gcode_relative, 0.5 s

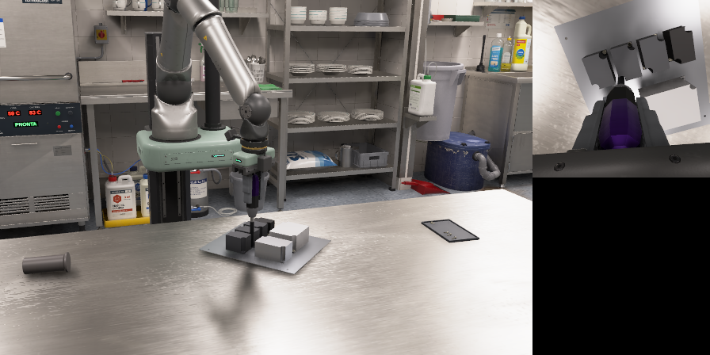R 507 115 151, -3 0 -100, -52 85 1, 31. Base. Camera 1755 -284 595, -90 31 -29, 32 95 2

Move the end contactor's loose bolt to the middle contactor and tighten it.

G91 G1 X0.2 Y-3.8 Z-5.2 A0.9 B0.2 C0.4 S20.7
